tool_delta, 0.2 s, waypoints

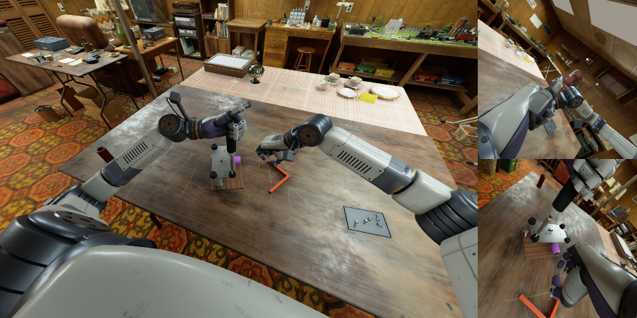R 108 479 396, 0 100 0, -80 0 60, 7, tips 17 31 106, 18 63 108, 6 44 74, -10 40 66, -21 39 59. L 28 300 349, 80 4 -60, -61 3 -80, 0, tips 65 -95 79, 22 -35 63, 5 -32 65, -11 -31 64, -28 -42 73. Base. Head 22 49. Camera 650, 0 76 65, 100 0 0

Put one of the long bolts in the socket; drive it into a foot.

R500500500t500500500i500500500m500499500r500501500l500501500 L498500500500499500500t499499500i500496496m500495494r499497495l500500499 E499500
